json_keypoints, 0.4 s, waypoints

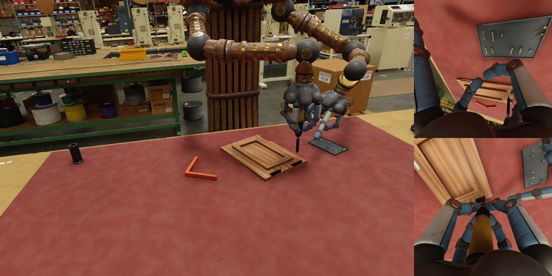R 761 34 171, -5 4 -100, 72 69 -1, 24, tips 0 -22 178, 23 -1 178, 2 22 178, -21 2 178. L 629 199 90, -19 -35 -92, 52 76 -39, 8, tips 0 14 162, 146 0 157, 0 -14 162, -145 0 159. Base. Camera 1595 -454 589, -89 13 -44, 17 98 -5
{"right": {"points": [766.6, 29.9, 290.9, 745.0, 18.8, 171.2, 777.1, 49.5, 170.9], "thumb": [0.0, -22.3, 178.4], "index": [23.2, -1.3, 177.9], "middle": [2.4, 21.8, 177.9], "ring": [-20.6, 1.7, 178.5]}, "left": {"points": [651.7, 240.1, 200.6, 636.4, 209.3, 84.7, 621.5, 187.7, 95.9], "thumb": [0.0, 14.2, 162.3], "index": [146.2, 0.2, 157.4], "middle": [0.4, -13.9, 162.4], "ring": [-144.6, 0.3, 158.9]}, "base": [0.0, 0.0, 0.000]}

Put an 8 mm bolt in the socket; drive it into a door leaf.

{"right": {"points": [783.6, 41.5, 270.5, 768.2, 28.1, 151.3, 789.3, 48.7, 149.9], "thumb": [0.0, 5.5, 160.4], "index": [-13.8, -2.2, 152.9], "middle": [1.0, -13.1, 154.9], "ring": [18.1, 0.2, 150.6]}, "left": {"points": [666.3, 236.9, 194.5, 666.2, 219.2, 75.0, 640.6, 207.9, 80.0], "index": [145.6, 0.2, 157.9], "middle": [0.4, -14.0, 162.4], "ring": [-146.3, 0.3, 157.8]}, "base": [0.0, -0.1, 0.000]}
